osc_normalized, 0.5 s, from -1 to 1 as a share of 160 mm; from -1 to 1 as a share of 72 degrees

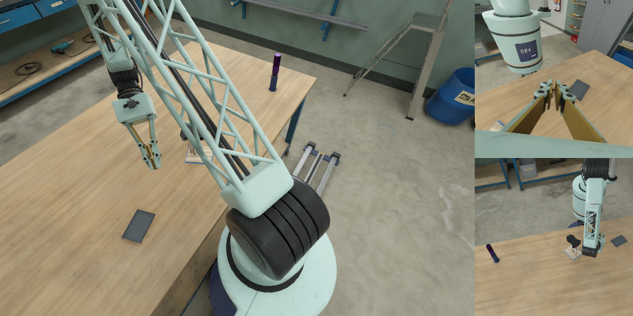R 504 -58 181, -67 47 -57, 62 78 -8, 6. Base. Camera 19 149 825, 31 -49 -81, -84 -54 0

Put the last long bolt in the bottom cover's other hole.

[0.083, -0.456, 0.182, 0.140, 0.114, -0.243, 0.94, 0.000, 0.000, 0.000]
